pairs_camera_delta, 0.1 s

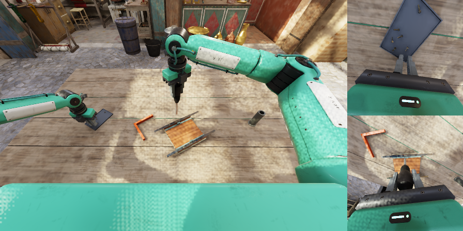R 15 -107 555, 1 63 78, 81 -47 36, 37. L -483 50 724, 0 61 79, 100 5 -3, 12. Base. Head 0 52. Camera 640, 0 -61 -79

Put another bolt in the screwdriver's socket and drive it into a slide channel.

R: position x=+0 y=+0 z=-1 grip=-9 | L: position x=+0 y=-1 z=+10 rotation rx=-0.1 ry=+0.4 rz=+0.4 grip=+3 | base forward=+0 left=+0 turn_left=+0.0 | head pan=+0.1 tilt=+0.0
